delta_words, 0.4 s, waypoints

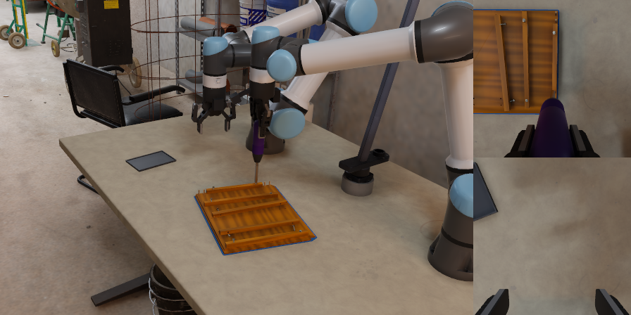R -52 637 1575, 0 100 0, 95 0 32, 83. L 91 570 1426, 0 100 0, -32 0 95, 36. Camera 1547, 2 43 90, 100 -4 0

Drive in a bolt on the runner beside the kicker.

R right 0 L right 0 tipaway 0 close 10
